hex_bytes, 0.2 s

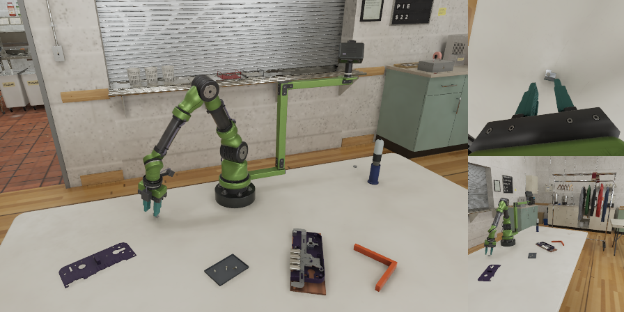R -326 686 1067, -17 97 16, 89 23 -40, 34. Camera 725, -1 40 91, 100 2 0

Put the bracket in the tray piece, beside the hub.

7FC7F380767E7A6A0FA20
